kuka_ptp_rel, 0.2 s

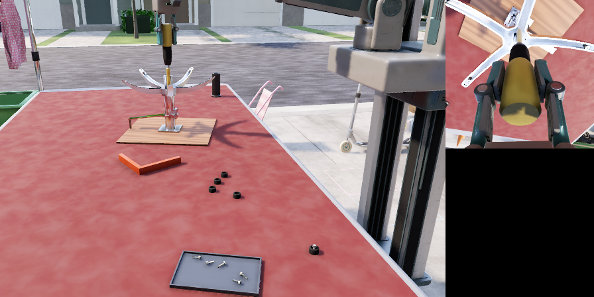R joints 15 100 110 110 0 -100 57, 696 -168 317, 0 0 -100, 95 32 1, 34. Torso joints 694. Base. Camera 783 1169 456, -19 -91 -36, -98 20 0

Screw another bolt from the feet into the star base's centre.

PTP_REL {A1 0.01, A2 -0.05, A3 0.0, A4 0.0, A5 0.00, A6 0.05, A7 -0.01}
GRIP(20.2)
